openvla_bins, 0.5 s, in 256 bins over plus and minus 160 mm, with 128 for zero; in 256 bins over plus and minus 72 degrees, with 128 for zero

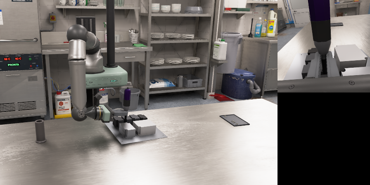R -70 101 1408, 91 2 41, 39 27 -88, 10. Base. Camera 595, 2 -96 -29

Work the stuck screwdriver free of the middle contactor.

128 128 128 128 128 128 0 128 128 128
